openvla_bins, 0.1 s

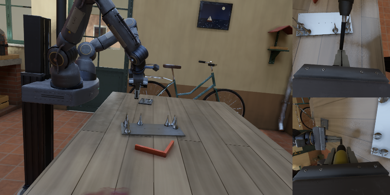R -47 -68 1145, -6 53 85, 9 85 -52, 35. L -56 -4 1266, -9 91 -40, -100 -10 0, 1. Base. Camera 415, 9 -97 -23

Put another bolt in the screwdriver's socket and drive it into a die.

128 128 127 128 128 128 1 128 128 128 128 128 128 1 128 128 128
